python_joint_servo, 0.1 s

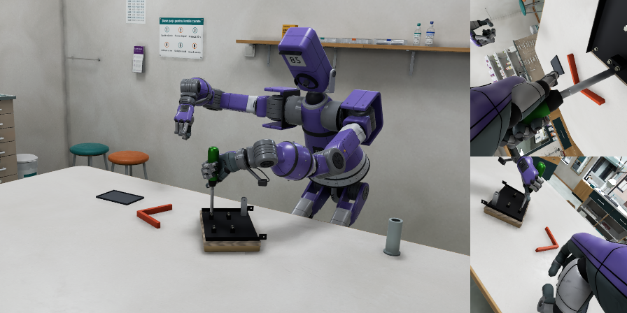R joints 124 82 -74 109 97 -67 -2, 499 -330 964, 0 0 -100, 87 49 1, 6, tips 18 32 106, 18 62 108, 7 43 74, -10 40 66. L joints 96 6 -25 50 80 -60 -137, 768 -14 929, 86 -38 -34, 44 89 10, 0, tips 65 -95 79, 21 -31 72, 5 -28 60, -10 -25 54. Torso joints 310. Base. Camera 1763 924 1324, -76 -61 -23, -63 77 4
right.servo_j([2.156, 1.439, -1.292, 1.907, 1.688, -1.176, -0.038])
right.gripper.move(0.006)
right.move_thumb(0.018, 0.032, 0.106)
right.move_index(0.018, 0.062, 0.108)
right.move_middle(0.007, 0.043, 0.074)
right.move_ring(-0.010, 0.040, 0.066)
left.servo_j([1.683, 0.108, -0.436, 0.881, 1.395, -1.042, -2.389])
left.gripper.move(0.000)
left.move_thumb(0.065, -0.095, 0.079)
left.move_index(0.021, -0.031, 0.072)
left.move_middle(0.005, -0.028, 0.060)
left.move_ring(-0.010, -0.025, 0.054)
torso.move(0.310)
base.move(0.000, 0.000, 0.000)

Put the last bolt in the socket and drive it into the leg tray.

right.move_index(0.018, 0.062, 0.107)
right.move_middle(0.006, 0.043, 0.074)
left.servo_j([1.676, 0.111, -0.437, 0.889, 1.393, -1.042, -2.385])
left.move_thumb(0.065, -0.095, 0.080)
left.move_index(0.022, -0.031, 0.066)
left.move_middle(0.005, -0.032, 0.059)
left.move_ring(-0.011, -0.029, 0.051)
